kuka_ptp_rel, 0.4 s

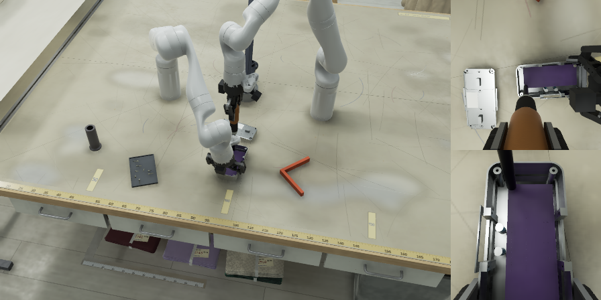R joints 26 60 -13 66 -4 71 -40, 469 15 31, -37 5 -93, 13 99 1, 79. L joints 57 22 14 98 -6 60 -120, 355 15 213, 1 0 -100, 98 -19 1, 36. Camera 1592 259 1328, -68 -15 -72, -21 98 -1

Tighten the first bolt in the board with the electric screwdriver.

R: GRIP(70.4)
L: PTP_REL {A1 -0.01, A2 0.05, A3 -0.02, A4 0.36, A5 -0.03, A6 -0.41, A7 0.03}
L: GRIP(0.5)
